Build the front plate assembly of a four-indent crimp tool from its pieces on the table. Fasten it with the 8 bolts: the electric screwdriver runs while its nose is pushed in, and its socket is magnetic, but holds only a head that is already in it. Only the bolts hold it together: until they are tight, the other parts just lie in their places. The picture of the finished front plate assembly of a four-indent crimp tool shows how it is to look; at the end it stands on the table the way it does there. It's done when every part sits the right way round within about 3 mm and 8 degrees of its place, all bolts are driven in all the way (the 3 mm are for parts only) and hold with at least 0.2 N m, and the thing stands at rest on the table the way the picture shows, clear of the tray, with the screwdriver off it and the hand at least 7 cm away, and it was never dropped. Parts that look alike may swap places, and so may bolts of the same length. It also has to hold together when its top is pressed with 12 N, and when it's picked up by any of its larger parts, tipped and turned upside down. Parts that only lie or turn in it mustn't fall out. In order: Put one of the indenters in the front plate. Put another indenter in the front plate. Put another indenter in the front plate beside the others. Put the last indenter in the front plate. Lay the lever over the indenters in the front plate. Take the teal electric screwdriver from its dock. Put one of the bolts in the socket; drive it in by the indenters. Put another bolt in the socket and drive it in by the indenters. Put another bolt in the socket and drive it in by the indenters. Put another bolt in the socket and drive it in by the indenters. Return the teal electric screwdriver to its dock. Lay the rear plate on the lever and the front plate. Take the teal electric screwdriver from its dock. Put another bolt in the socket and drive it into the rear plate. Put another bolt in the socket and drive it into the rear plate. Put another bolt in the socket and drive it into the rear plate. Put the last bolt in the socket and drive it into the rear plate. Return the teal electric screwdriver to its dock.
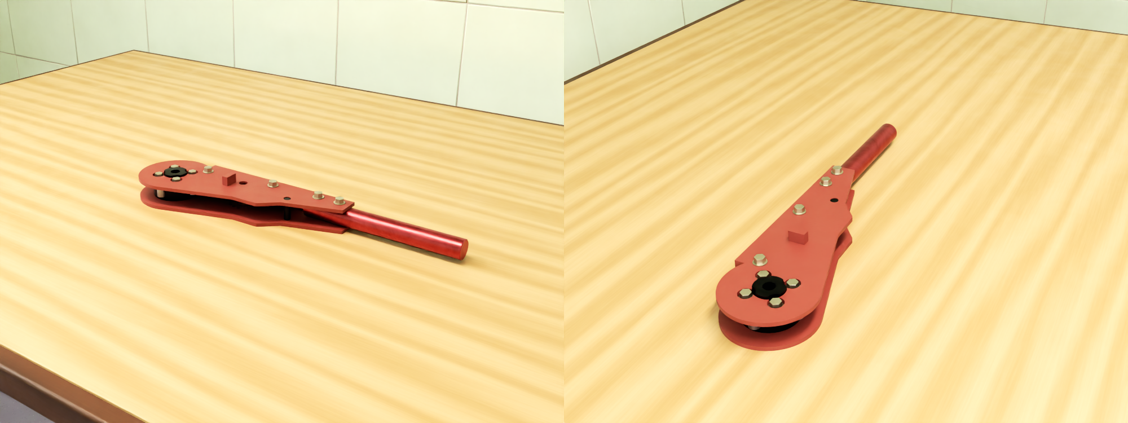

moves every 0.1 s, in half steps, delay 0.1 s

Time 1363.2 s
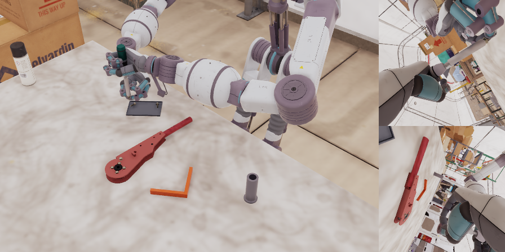C541 R436752581462520410592498461000t525550633i527568635m509556579e468723745 L419710574404500473527506404000t547423628i530448580m508450580e572695500

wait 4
Li501493494m499500499
hold
hold
Li500493494
hold
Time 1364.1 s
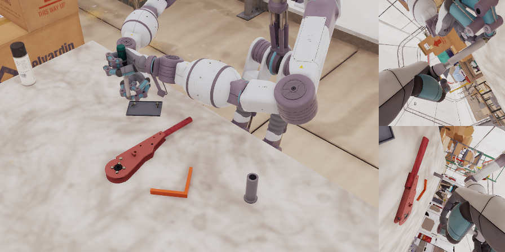C541 R436752581462519410592498461000t525550633i527568635m509556579e468723745 L419710574404500473527506404000t547423628i530448580m507450580e571695500

hold
Lm501499499
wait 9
Li502493493
hold
hold
hold
L501502502m499500499
L501504502
L501506502i501493494
hold
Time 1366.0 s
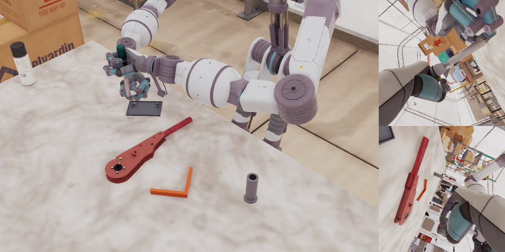C541 R436752581462519410592498461000t525550633i527568635m509556579e468723745 L419710574404500473527505404000t547423628i530449580m507450580e571695500

R500496500 L500504500
L500504500i500493494
L501506502
L503506501499500503500m501499499
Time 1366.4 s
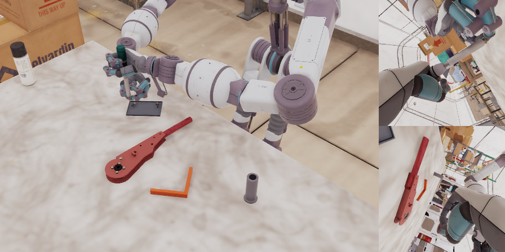C541 R436752581462519410592498461000t526550633i527568635m509556579e468724745 L419711574404500473527506404000t547423628i530448580m507450580e571695500

hold
Ri504483488 L500504500
hold
hold
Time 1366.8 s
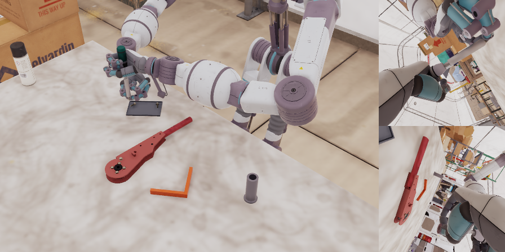C541 R436752581462520410592498461000t525550633i527568635m509556579e468723745 L419711574404500473527506404000t547423628i529448580m508450580e572696501

L501502502
hold
Li502493494
L502502499
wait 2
L500502500
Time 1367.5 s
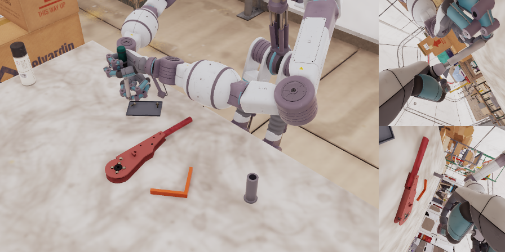C541 R436752581462520410592498461000t525550633i527568635m509556579e468723745 L419712574404500473527506404000t547423628i530448580m508450580e572697501

hold
L501504502m499500500
hold
L501504502
Li501493494
Rt501516490
hold
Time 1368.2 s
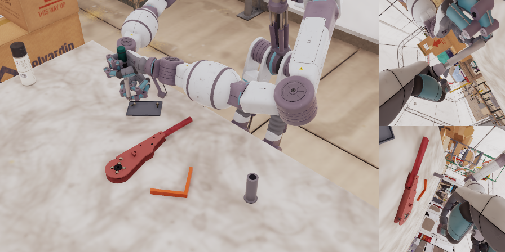C541 R436752581462519410592498461000t525550633i527568635m509556579e468723745 L419712574404500473527505404000t547423628i530448580m507450580e572697501

Lm501499499
hold
Li500493494
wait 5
Li501493493
hold
Li502493493
hold
hold
Lm499500499
hold
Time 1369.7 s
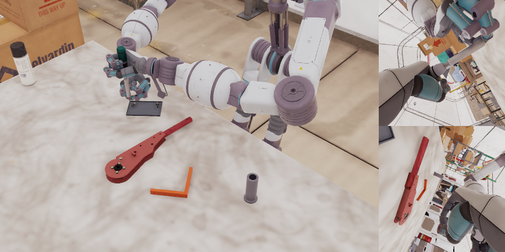C541 R436752581462519410592498461000t525550633i527568635m509556579e468723745 L419712574404500473527506404000t547423628i530448580m508450580e572697501

hold
hold
hold
hold
Lm501500499
hold
hold
hold
hold
hold
Lm500499500
Ri504482488
Li501492494
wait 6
Lm499500499
hold
hold
hold
hold
Lm501500499
hold
hold
hold
hold
hold
Rt500516490
Li500493493
hold
hold
Ri504482487 Li501493493
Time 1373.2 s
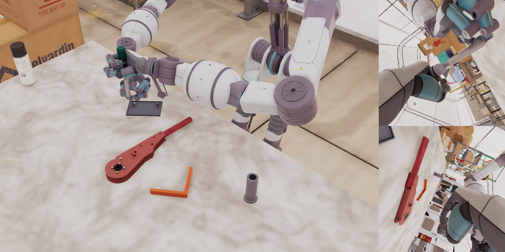C541 R436752581462519410592498461000t525550633i528568635m509556579e468723745 L419712574404500473527506404000t547423628i529448580m508450580e572697501

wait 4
Rt500511494i502487492 Li502493493m499499499
Rt500503498i501496498 L500500500
Rt500499500i500501500 L502498499
hold
Rt499499500i500501500
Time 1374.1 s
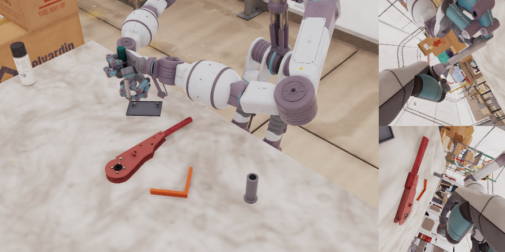C541 R436751581462519410592498461000t526549633i528569636m509556579e468723745 L419712574404500473527505404000t547423628i530449580m507450580e572697501

Rt499498500i500501500 Li501493494m501500499
Rt499496500i499503499
Rt499491501i499507499m500499505
Rt499490501i499508500m500498509
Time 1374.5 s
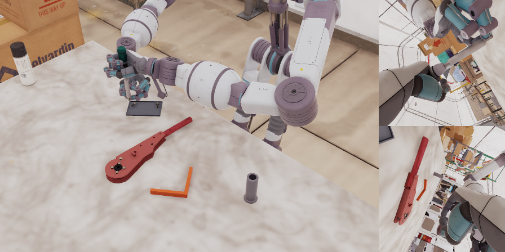C541 R436751581462520410592498461000t525545633i527573635m509555580e468723745 L419712574404499473527505404000t547423628i530448580m508450580e572698501

Rt499492500i499506500m500498509
Rt500498500i500501501m499500507
Rt500501500i500499500m499501505
Rm500501504
